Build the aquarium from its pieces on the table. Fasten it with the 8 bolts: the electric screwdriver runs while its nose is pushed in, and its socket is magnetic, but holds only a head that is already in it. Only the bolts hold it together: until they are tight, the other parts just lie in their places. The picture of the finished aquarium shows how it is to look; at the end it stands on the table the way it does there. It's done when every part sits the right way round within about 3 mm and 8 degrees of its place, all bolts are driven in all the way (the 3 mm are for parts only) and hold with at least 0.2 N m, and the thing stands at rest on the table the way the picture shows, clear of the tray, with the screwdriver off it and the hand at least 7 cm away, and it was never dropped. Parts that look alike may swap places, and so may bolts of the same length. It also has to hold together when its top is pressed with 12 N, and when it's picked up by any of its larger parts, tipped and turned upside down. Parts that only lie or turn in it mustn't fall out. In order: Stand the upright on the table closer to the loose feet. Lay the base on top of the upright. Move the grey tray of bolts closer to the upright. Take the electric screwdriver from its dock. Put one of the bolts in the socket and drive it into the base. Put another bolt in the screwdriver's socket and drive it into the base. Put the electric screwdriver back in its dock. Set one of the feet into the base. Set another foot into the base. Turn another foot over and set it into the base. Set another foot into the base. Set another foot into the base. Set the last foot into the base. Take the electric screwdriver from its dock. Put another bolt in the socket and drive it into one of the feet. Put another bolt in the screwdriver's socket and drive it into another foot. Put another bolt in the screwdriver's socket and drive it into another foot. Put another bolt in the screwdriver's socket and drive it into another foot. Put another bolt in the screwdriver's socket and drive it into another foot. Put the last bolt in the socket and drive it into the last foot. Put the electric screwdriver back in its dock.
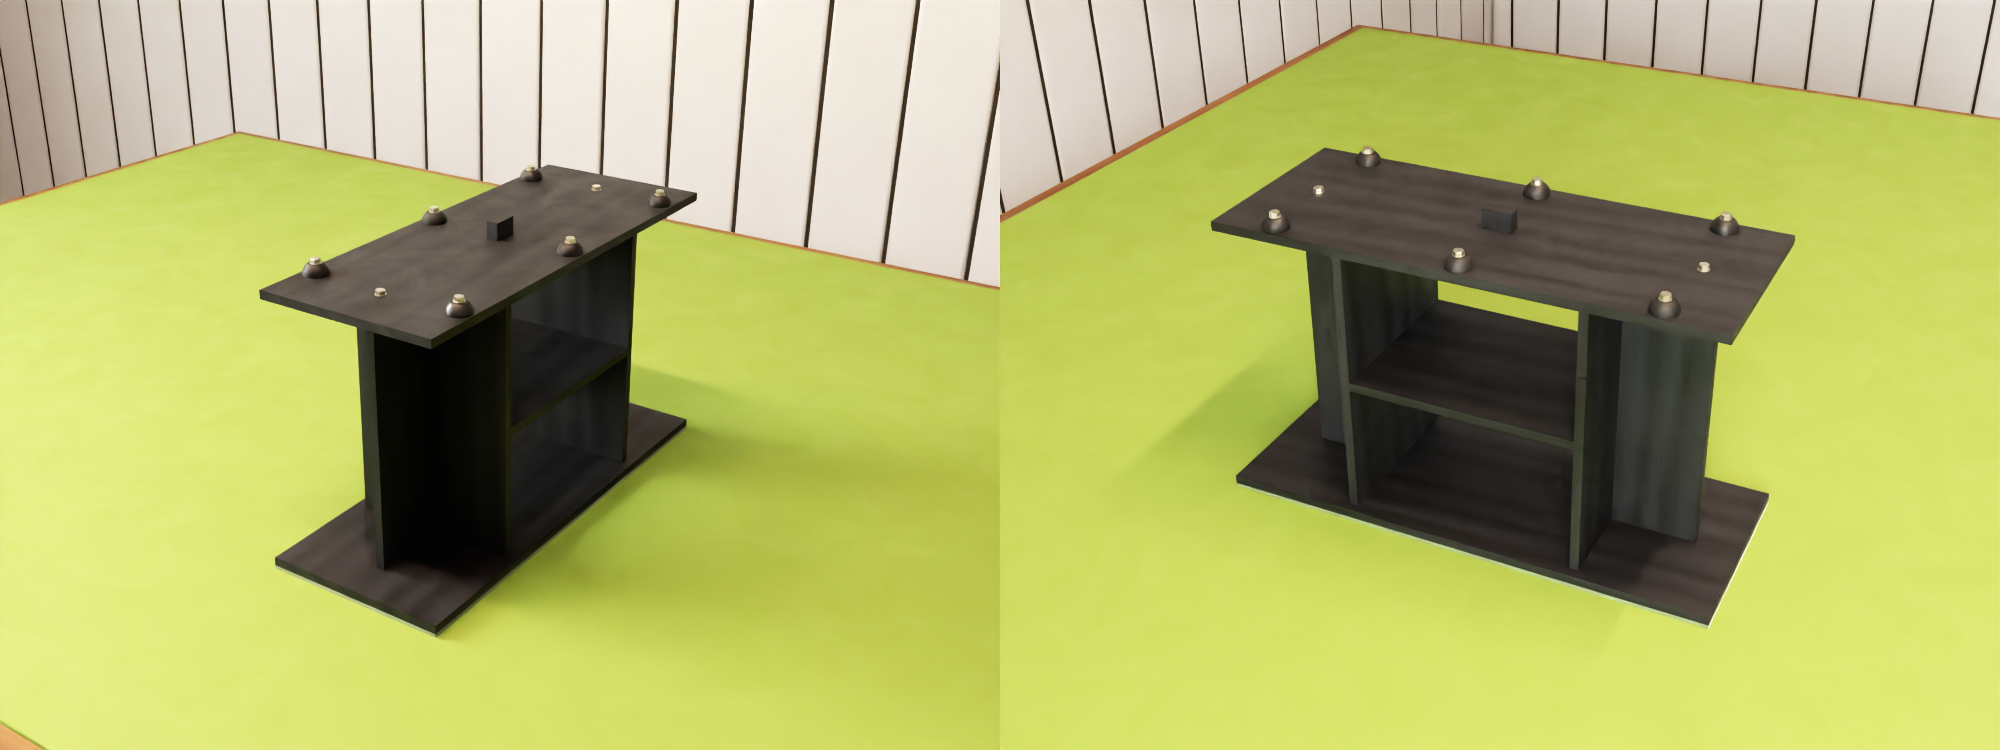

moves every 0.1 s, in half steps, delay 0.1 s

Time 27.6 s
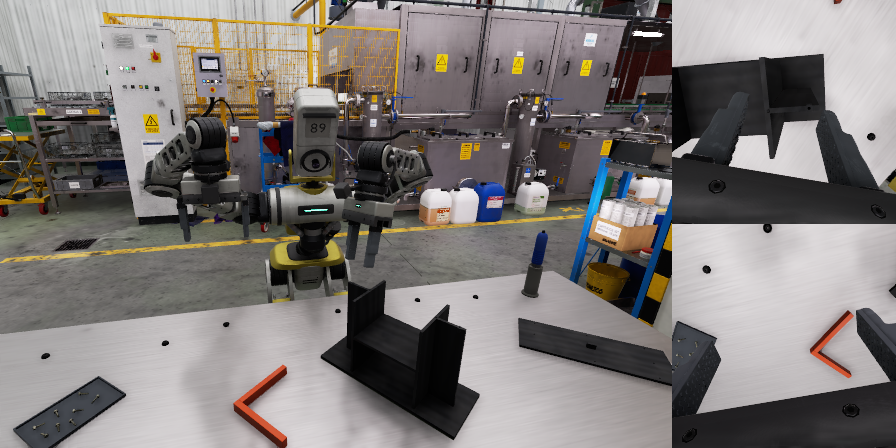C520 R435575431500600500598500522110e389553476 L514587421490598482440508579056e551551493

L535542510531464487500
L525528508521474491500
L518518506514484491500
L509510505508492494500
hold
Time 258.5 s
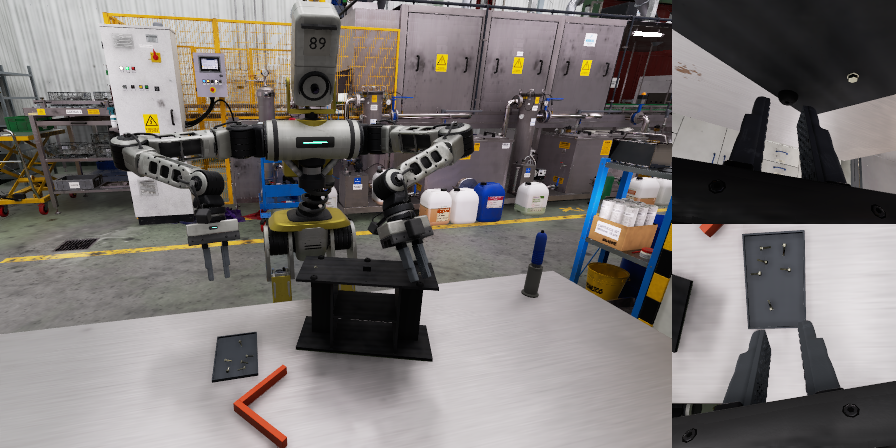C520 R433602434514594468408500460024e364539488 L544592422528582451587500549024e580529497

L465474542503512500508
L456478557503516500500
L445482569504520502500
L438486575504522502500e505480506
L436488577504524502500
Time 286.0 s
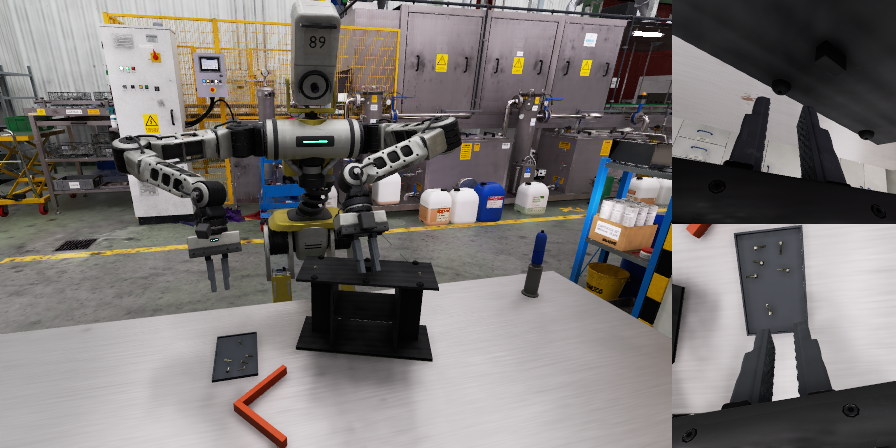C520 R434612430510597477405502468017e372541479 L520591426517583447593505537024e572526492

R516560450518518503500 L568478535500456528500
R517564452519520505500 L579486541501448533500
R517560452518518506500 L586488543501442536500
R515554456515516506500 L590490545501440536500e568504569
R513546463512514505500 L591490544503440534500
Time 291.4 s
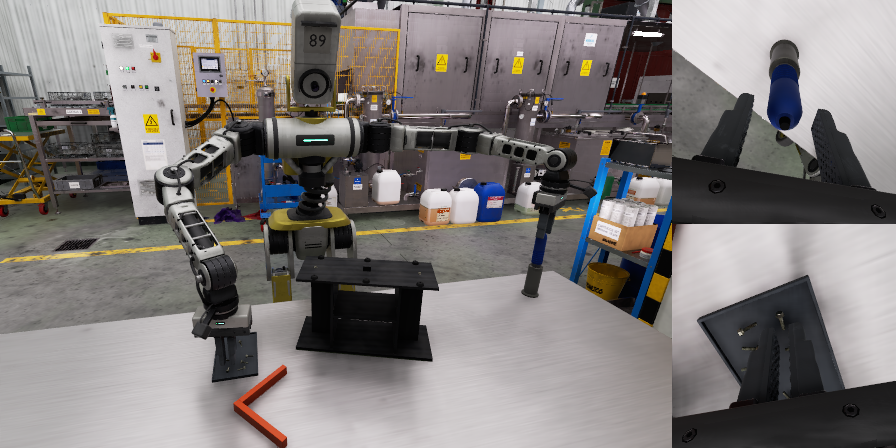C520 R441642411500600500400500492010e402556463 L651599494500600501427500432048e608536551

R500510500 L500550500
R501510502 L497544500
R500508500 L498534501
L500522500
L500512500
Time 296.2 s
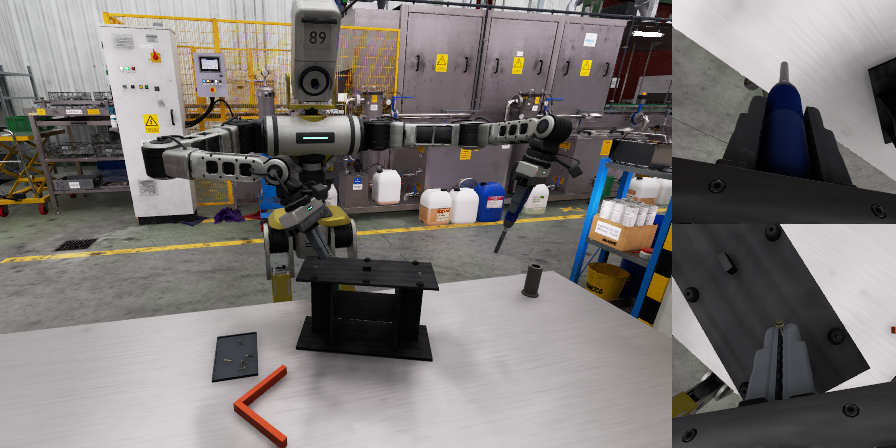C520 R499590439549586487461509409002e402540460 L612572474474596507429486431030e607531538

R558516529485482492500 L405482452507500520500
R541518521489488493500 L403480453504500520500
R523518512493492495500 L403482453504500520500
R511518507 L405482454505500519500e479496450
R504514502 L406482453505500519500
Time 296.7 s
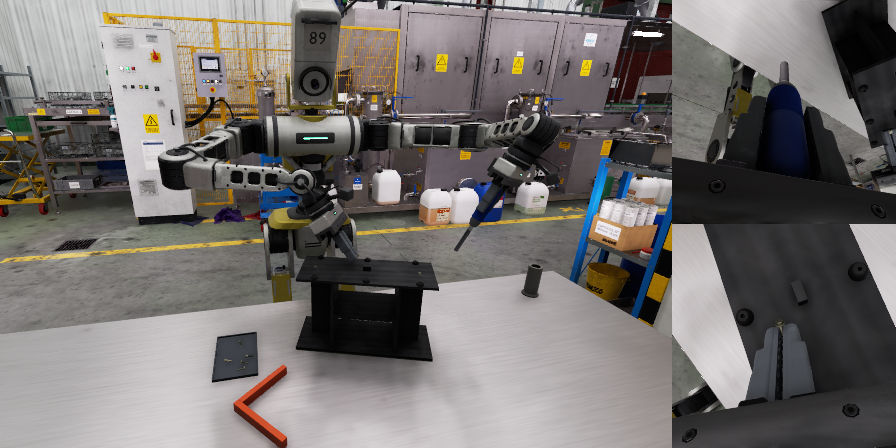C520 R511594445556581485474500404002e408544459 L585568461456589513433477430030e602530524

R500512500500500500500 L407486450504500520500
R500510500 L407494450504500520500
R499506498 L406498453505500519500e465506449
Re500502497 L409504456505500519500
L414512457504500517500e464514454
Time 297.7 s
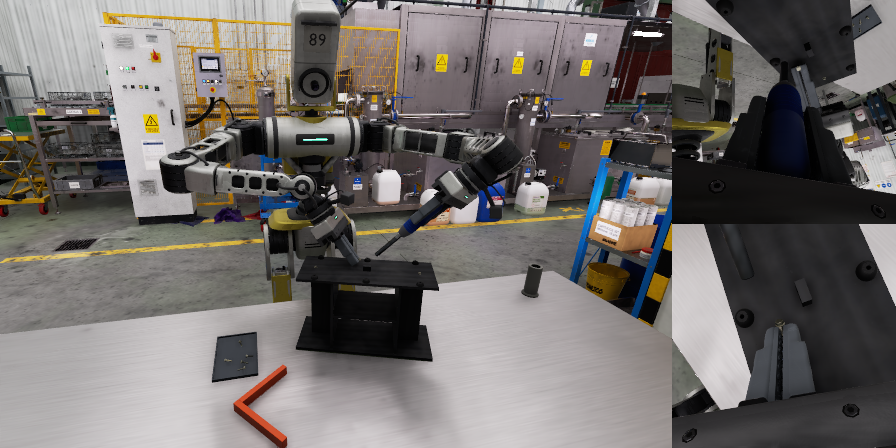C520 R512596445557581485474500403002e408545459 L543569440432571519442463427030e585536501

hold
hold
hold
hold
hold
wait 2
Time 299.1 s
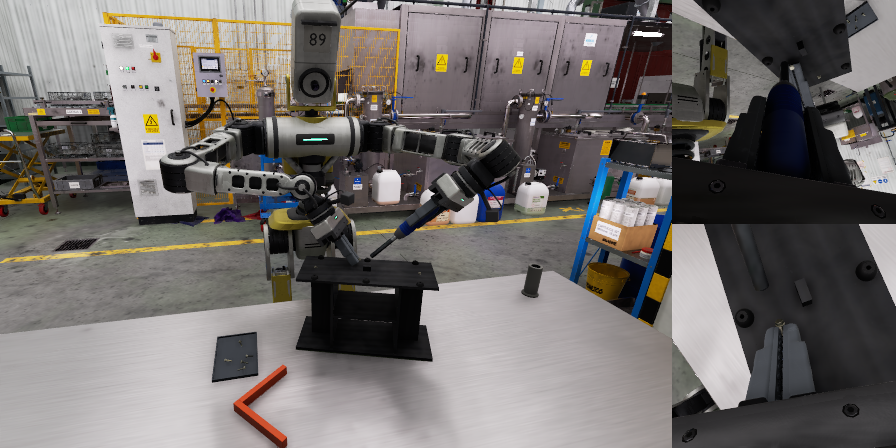C520 R512596445557581485474500403002e408545459 L541569439431570519442463427030e585536500

L479498497
L479500497
L482502497
L489504499
L493504501
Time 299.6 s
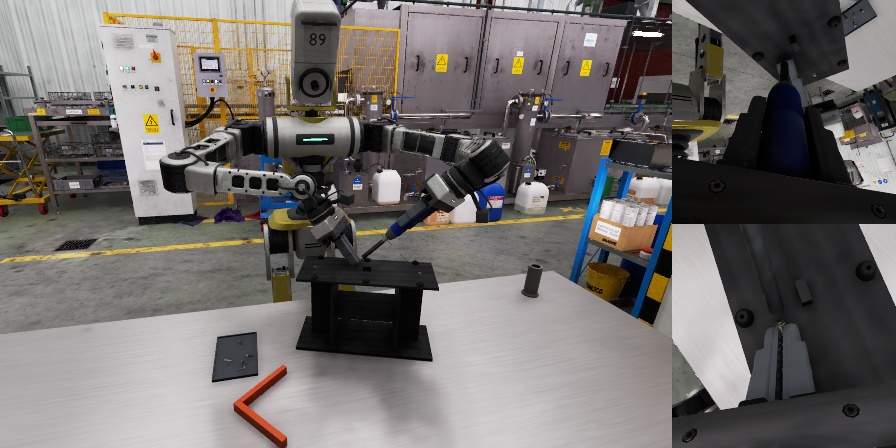C520 R512596445557581485474500403002e409545459 L536570439431570519442463427030e584537499

L496502501
L497502500
hold
L497502500
L494504502
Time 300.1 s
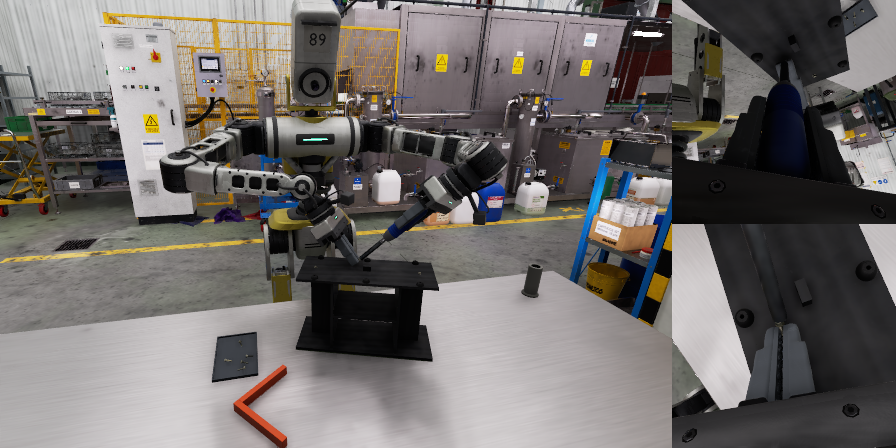C520 R512596445557581485474500403002e409545459 L535571439431570519442463427030e584537500

L494506502
L490510503
L490512503
L490512503
L490512503
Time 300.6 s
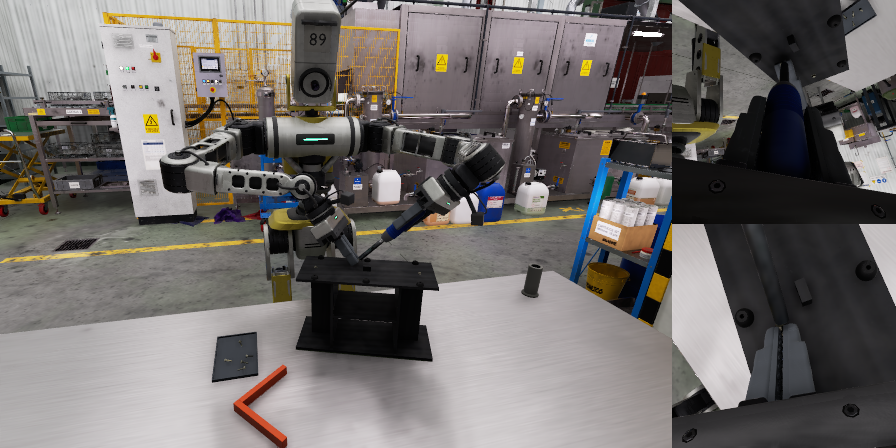C520 R511596445557581485474500403002e408545459 L534571439431570519443462427030e584538500

R500504500
hold
L497504500
hold
L497502500
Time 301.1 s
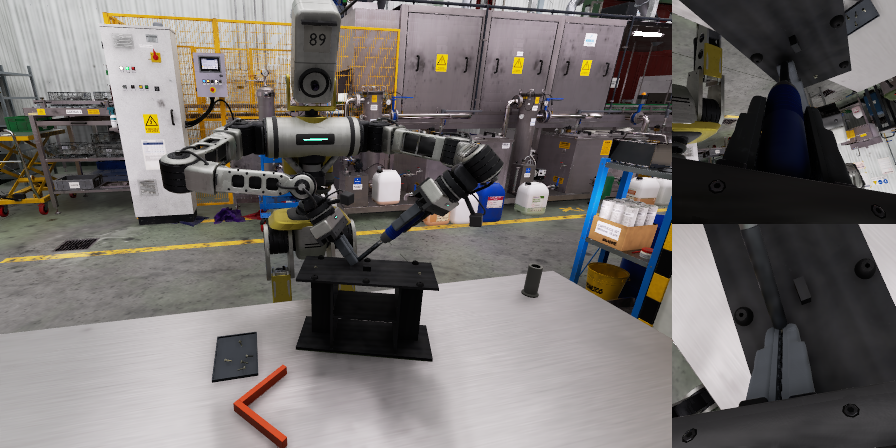C520 R511596445556581484474500404001e408545459 L534572439431570519442463427030e584538500

L499502498
hold
hold
hold
hold
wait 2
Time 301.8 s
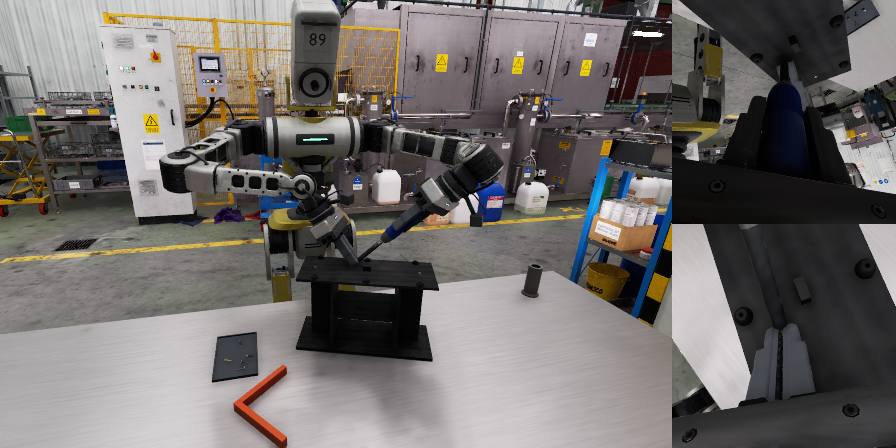C520 R511596445556581485474500404002e408545459 L534572439431570519442463427030e584538500

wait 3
R503500500
R503500500500500500514
R503500500500500500512
hold
hold
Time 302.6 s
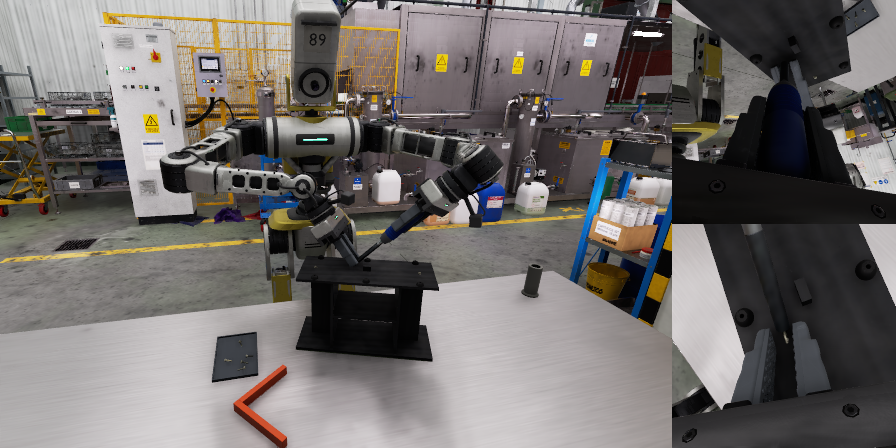C520 R511596445556581485474500404014e409545459 L534572439431570519442463427030e584538500

L503496500
L509490498
L515484496
L515482496
L513486497
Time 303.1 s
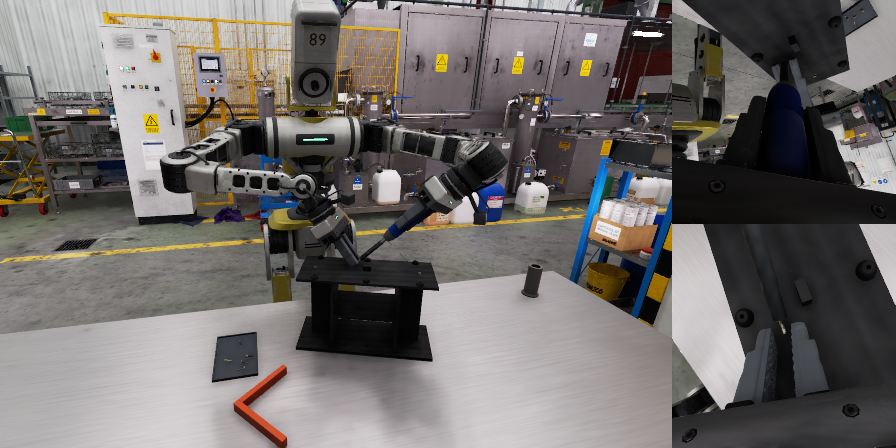C520 R511596445556581485474500404014e409545459 L536570439431570519442463427030e584537499

L507492499
hold
hold
hold
hold
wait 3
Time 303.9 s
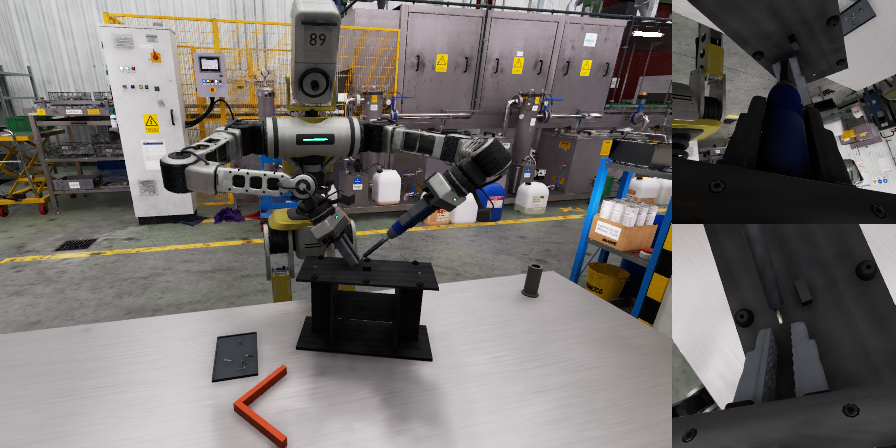C520 R511596445556581485474500404014e409545459 L537569438431570519442463427030e584536499

hold
hold
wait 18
R498496501
R496490501
R492482499502502499500 L502496499
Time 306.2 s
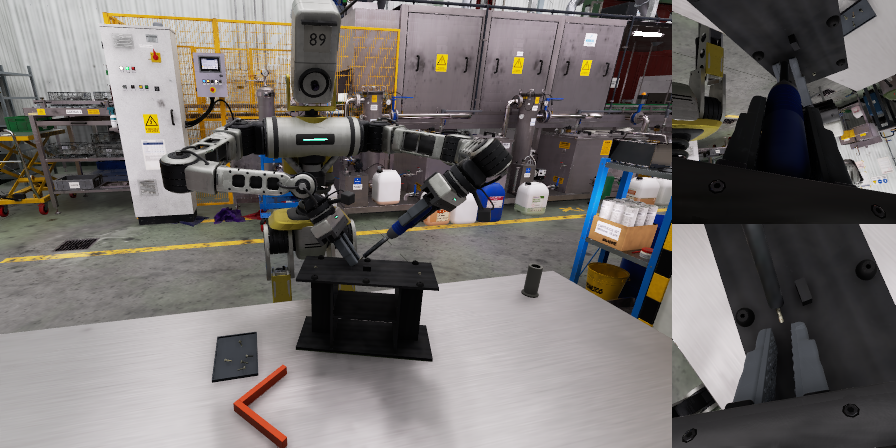C520 R511595445556581485474500404014e408545459 L537569438431570519442463427030e584536499

R488476495504506499500 L503492497
R477472485511514501500 L499486496499500496500
R467472476518524503500 L491480495498500491500
R455476462524536504500e477476504 L475476492497500487500e488470489
R448478450531546503500 L460474489495500481500
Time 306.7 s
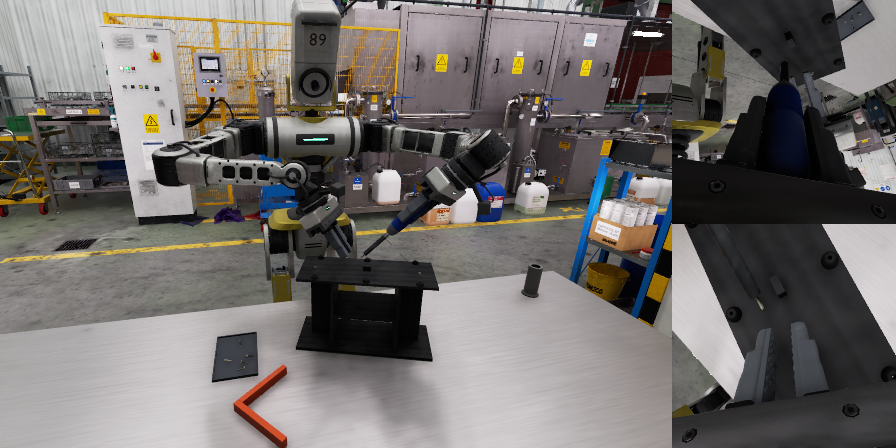C520 R503588440552584485456512411014e403540459 L535565437436575518440466428030e582532498

R443482441535554505500 L442470486492502475500
R439486436536558506500 L425470485493502470500
R438494437536562506500 L416470484492500468500
R436500442535564507500 L415470485490500466500
R439514452533566509500 L415474485490500466500e419448471
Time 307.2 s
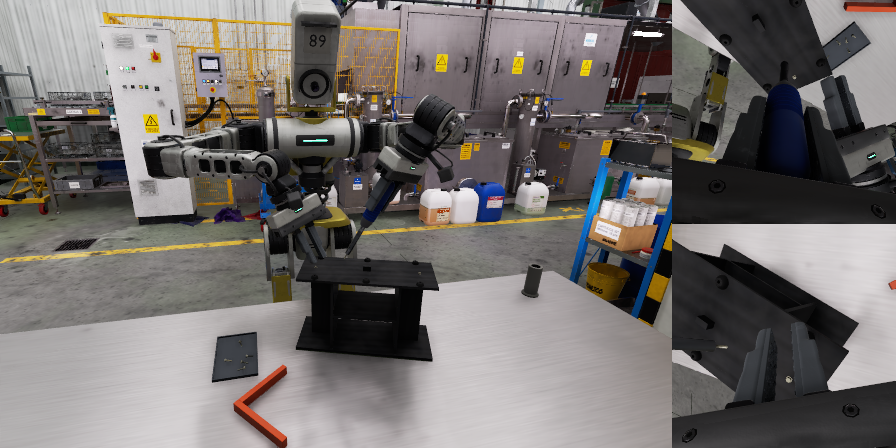C520 R486586423540591489416532457014e399537461 L515557433461591512431480431030e568521490

R441528463530566508500e494496502 L416478484492498468500
R441544476528566508500 L419486484492500468500
R442558486526566509500 L423496486492500468500
R440568490525568511500 L434508490493500472500
R441572495522570511500 L447512489493500480500
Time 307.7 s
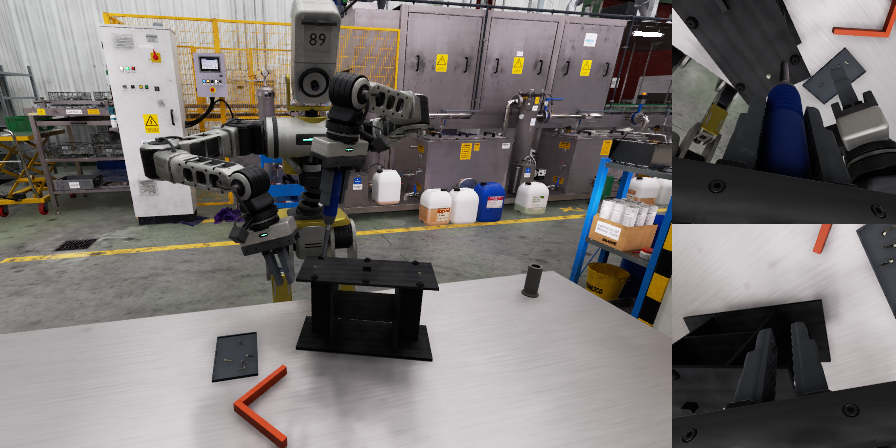C520 R470599417527596493407527526014e397540462 L493555429491599505427496431030e541512484

R443572498520570512500e489516506 L464512494496500485500
R442574499519570513500 L476510496497500490500
R441572497516570513500 L487504497498500494500
R442574499515570511500 L497500500
R443572498510570512500
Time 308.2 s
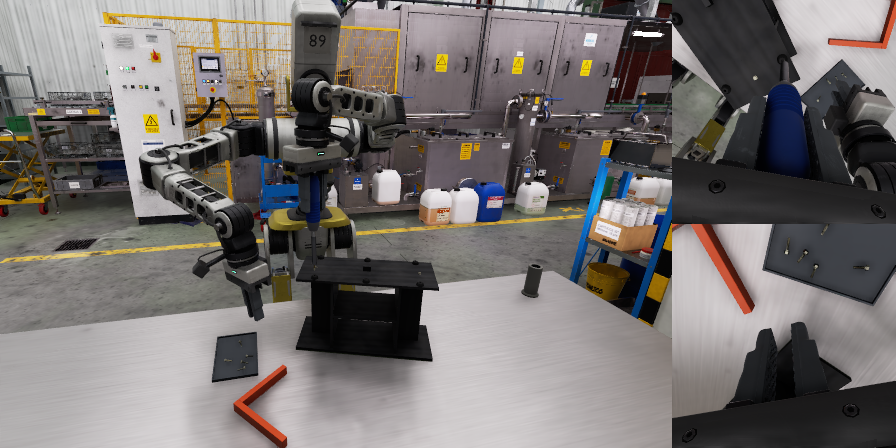C520 R454619416512599497443509582014e394546464 L487558428500600502427501431030e531513484

R448570499509566514500e504520502
R455560499507558512500
R465548498505548509500
R473534499504534507500
R482522500501522504500 L500498500
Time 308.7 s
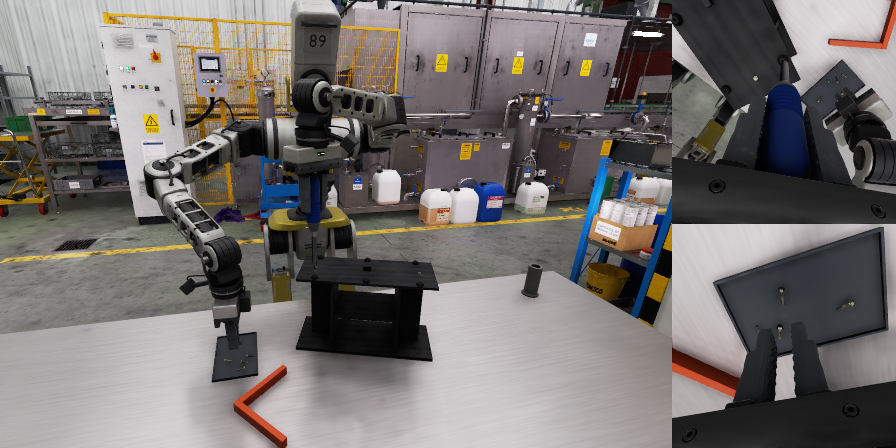C520 R442634416501600500490500599014e396552464 L487558428499600502427501431030e531513484

R490512501500510503500
hold
R500500500500500500500
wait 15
L500500500
R500506500 L500502503
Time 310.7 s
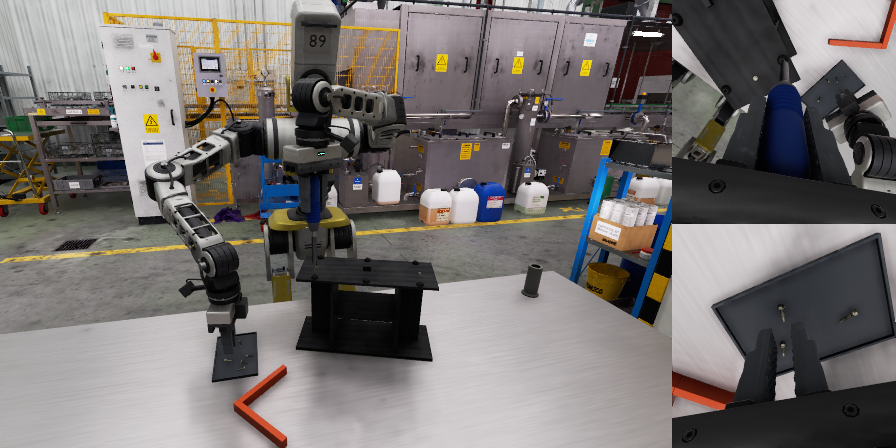C520 R441636416500600500495500600014e396552464 L487558428499600502427501431030e531513484

R500514500500500500496 L498506504
R500518500 L498508504
R500520500 L498508504
R500522500 L500508503
R500520500 L501506502
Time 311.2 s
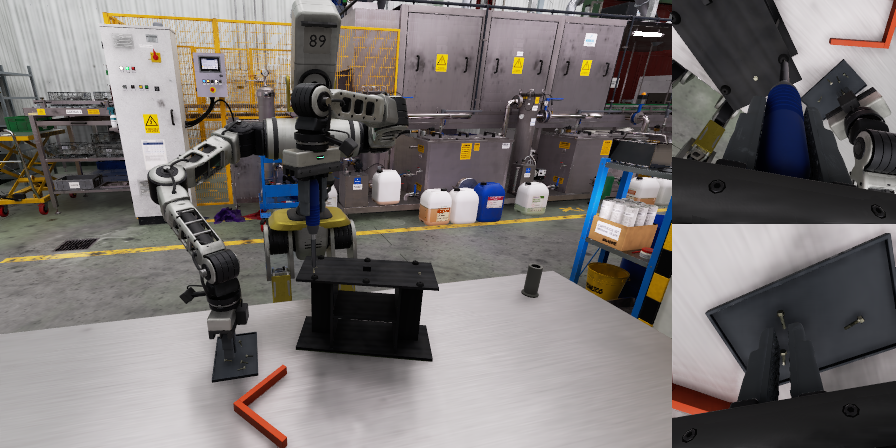C520 R441641416500600500495500600009e398555464 L487560428499600502427501431030e532514483

R500516503
R498512501 L500500500
R500508500 L500500500
R500506500 L500502500
R500504500 L500506500
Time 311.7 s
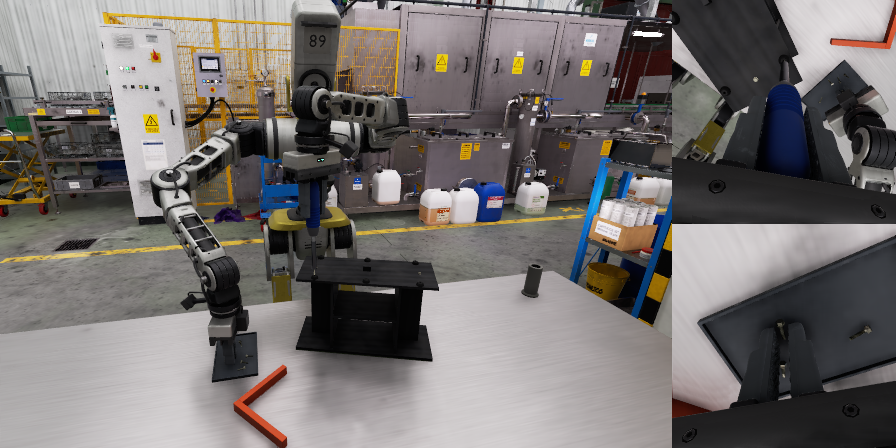C520 R441644416500600500495500600009e399557465 L487561428499600502427501431030e533514483

R500502500 L500506500
hold
hold
R500502500500498500491
hold
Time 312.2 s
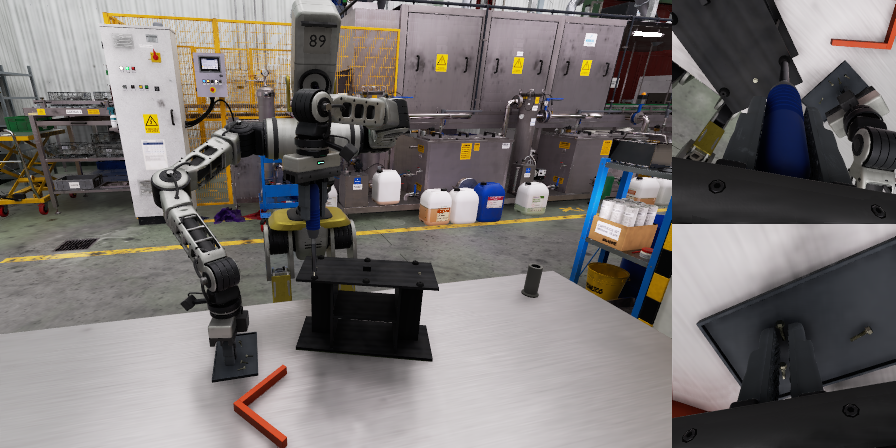C520 R441644416500600500494500600002e399557465 L487562428499600502427501431030e533514483

hold
hold
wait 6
L499502498
L497504500
L497504500
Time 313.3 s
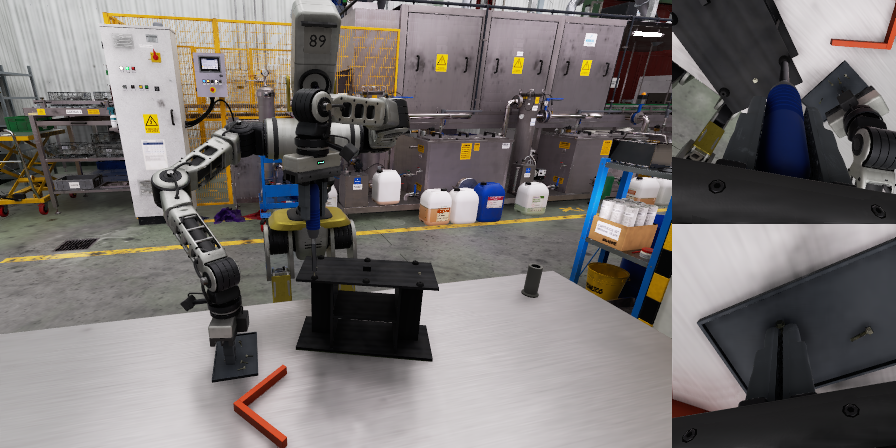C520 R441644416500600500494500600002e399557465 L487562428499600502427501431030e533515483

L499502498
L502504499
L500504500
hold
L500502500
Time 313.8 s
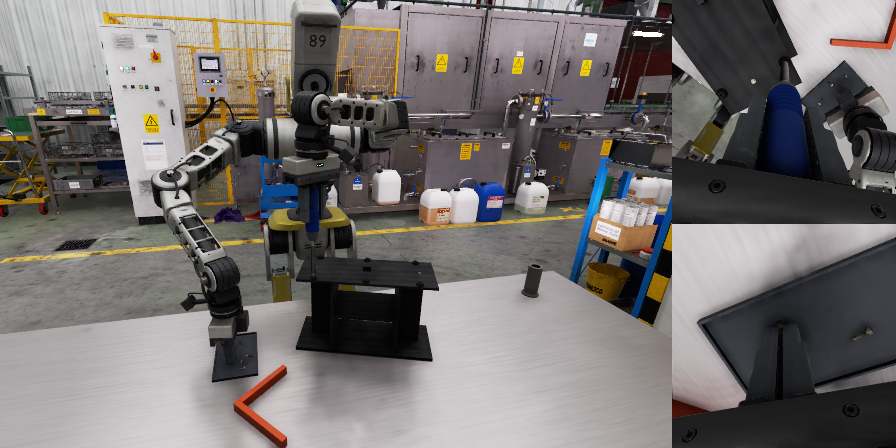C520 R441644416500600500494500600002e399557465 L487563428499600502427501431030e533515483

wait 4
L498502501
L496502501
L494502499
L497500500
L500502500
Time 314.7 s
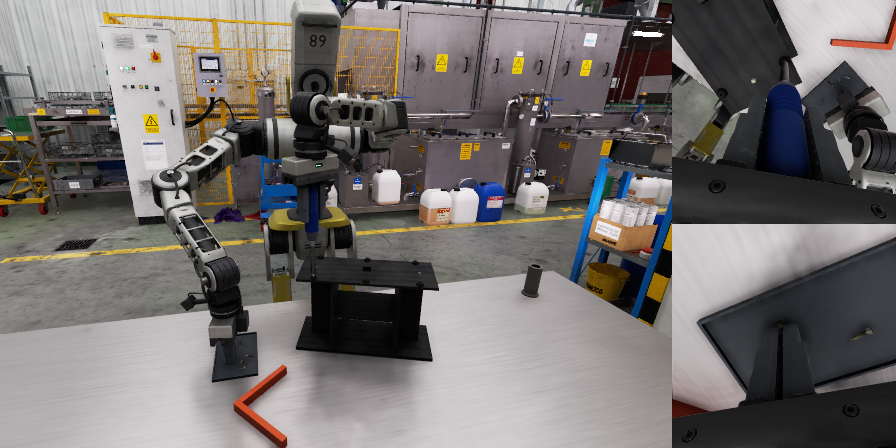C520 R441644416500600500494500600002e399557465 L486563428500600502427501431030e532515483

hold
hold
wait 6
R500498500
R500492500 L500504500
R501480502502504499500 L500506500
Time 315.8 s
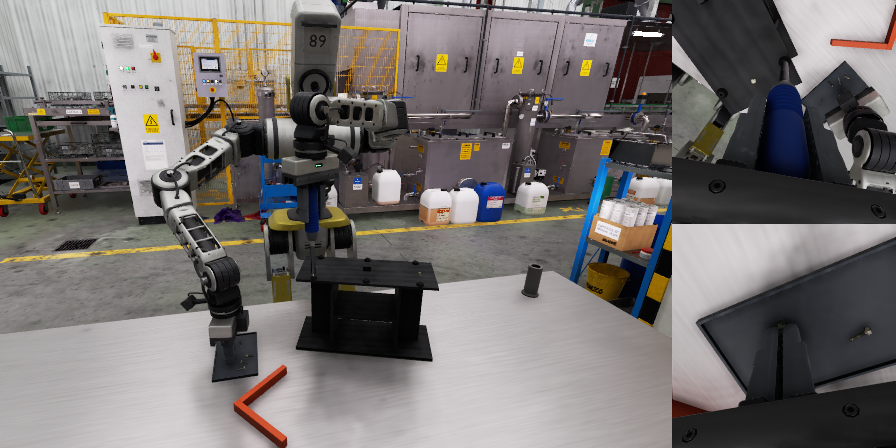C520 R441644416500600500494500600002e398557465 L487563428500600502427501431030e532515483

R504472502502510496500 L502510499
R510464502502520493500 L502510499
R514460507505530488500e481478503 L502510499
R519456513510542484500 L500510500
R523456515515552480500
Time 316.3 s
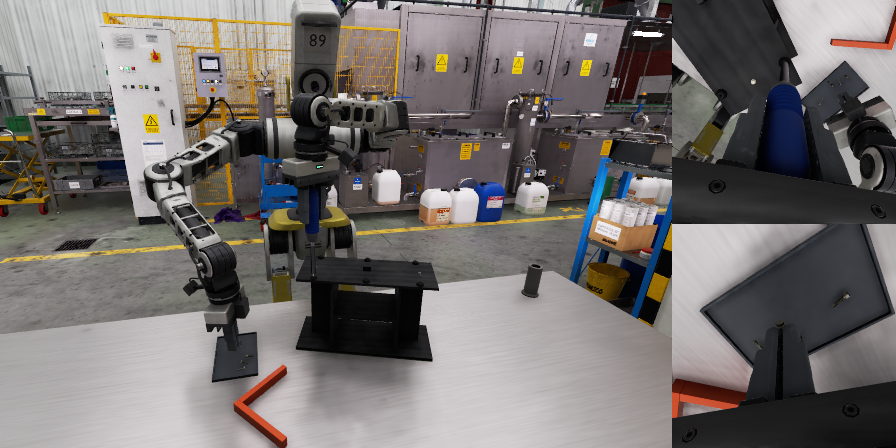C520 R444633418509600503518495598002e393552465 L487564428499600502427501431030e533515483

R527456517518560477500
R528456518522566476500
R531458518528566477500 L500510500
R531458518530566477500
R531456518535564479500e481492508
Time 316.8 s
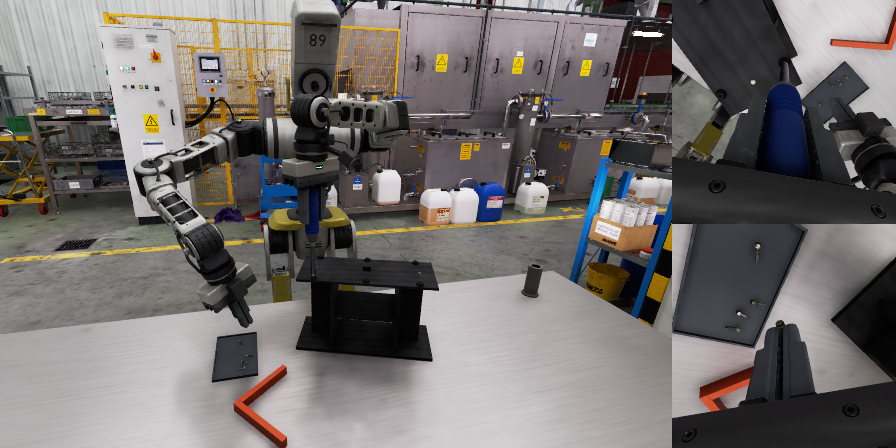C520 R452621423535593511567467567002e387551469 L487564428499600501427501431030e533516483

R530456517539562481500 Le500500500
R530454517541560481500
R530454517543558483500
R531458518547556484500 L500510500
R532460520551554483500
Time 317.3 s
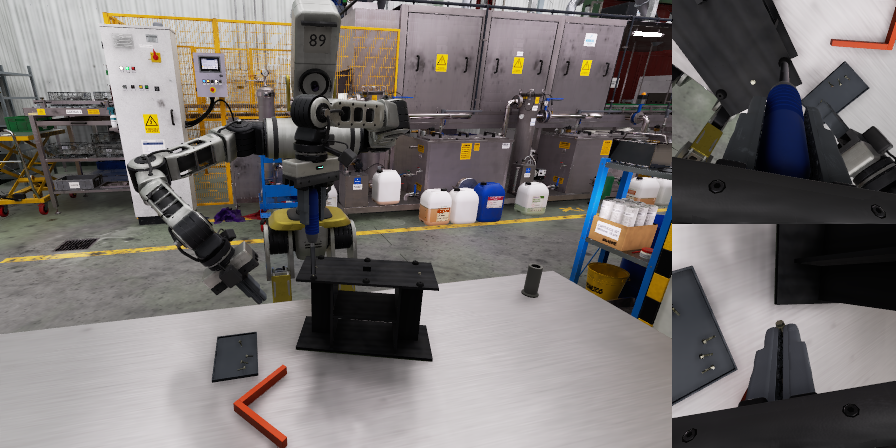C520 R460608428559579519580440503002e383549471 L487564428499600501427501431030e533515483

R534462522553552485500
R536464522557548487500
R539466525559544487500 L500510500
R540470526561542489500e495502504
R540472526564540489500
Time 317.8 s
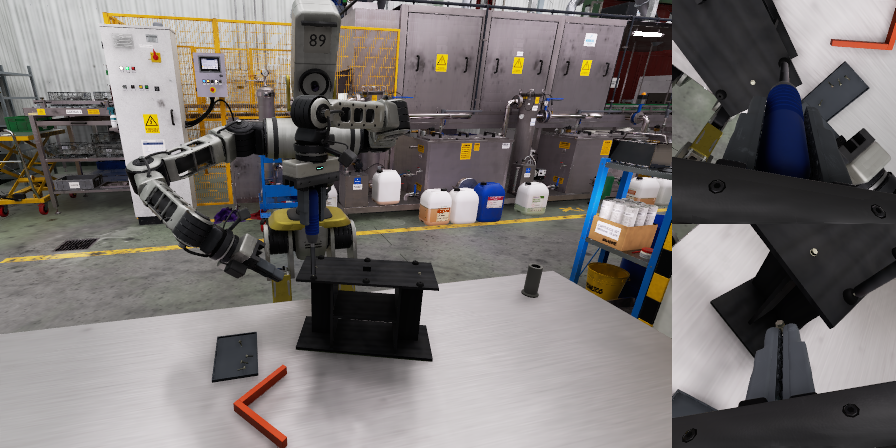C520 R471599435578558525559449437002e381551473 L487565428499600501427501431030e533515483

R540472526565536487500
R539478525562530490500
R534480522556524492500
R527488517547518494500e504526507 L499510498
R520496512535514495500e503534510
